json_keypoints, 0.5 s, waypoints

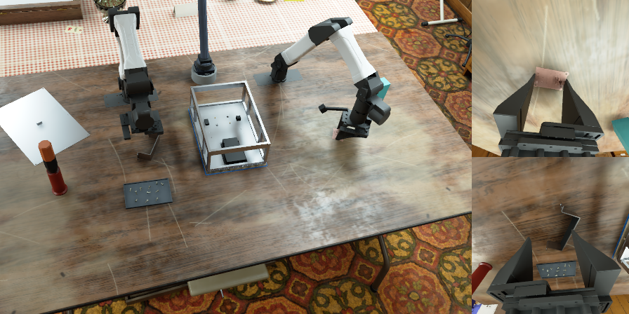R 294 -300 844, -1 0 -100, 0 100 0, 75. L 406 415 773, 1 -1 -100, -86 52 -1, 53. Camera 1401 -410 2071, -58 25 -78, 29 95 9
{"right": {"points": [295.0, -299.5, 963.9, 294.2, -347.1, 843.9, 294.6, -252.1, 843.9]}, "left": {"points": [405.6, 415.7, 892.8, 375.0, 433.6, 772.5, 437.9, 395.8, 773.2]}}

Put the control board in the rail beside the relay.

{"right": {"points": [294.9, -299.4, 963.9, 294.0, -347.3, 844.1, 294.5, -252.3, 843.8]}, "left": {"points": [380.1, 354.3, 923.5, 369.1, 389.1, 803.7, 399.4, 324.3, 803.5]}}
